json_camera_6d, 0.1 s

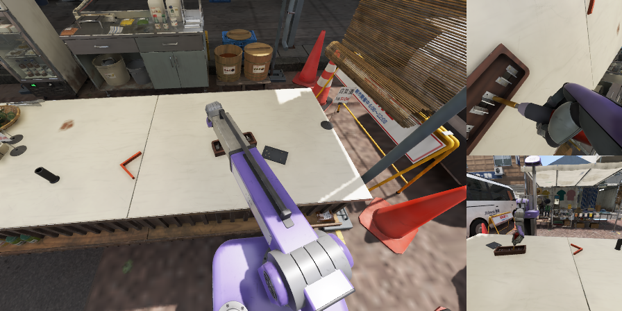R -77 -187 1074, 51 -5 86, -83 21 51, 8, tips 13 36 120, 21 62 123, 4 56 121, -12 54 120, -28 56 107. Base. Head -5 54. Camera 1653, 0 -59 -81
{"arm": {"position": [-0.077, -0.187, 1.074], "rotation": [0.206, 0.977, -0.061, -0.833, 0.207, 0.512], "gripper": 0.008, "thumb": [0.013, 0.036, 0.120], "index": [0.021, 0.062, 0.123], "middle": [0.004, 0.056, 0.121], "ring": [-0.012, 0.054, 0.120], "little": [-0.028, 0.056, 0.107]}, "base": [0.000, 0.000, 0.000], "head": [-0.088, 0.942]}

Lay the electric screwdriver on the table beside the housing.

{"arm": {"position": [-0.076, -0.193, 1.064], "rotation": [0.203, 0.977, -0.066, -0.833, 0.208, 0.513], "gripper": 0.001, "thumb": [0.015, 0.047, 0.116], "index": [0.021, 0.050, 0.120], "middle": [0.004, 0.056, 0.121], "ring": [-0.012, 0.054, 0.120], "little": [-0.027, 0.056, 0.108]}, "base": [0.000, 0.000, 0.000], "head": [-0.088, 0.942]}
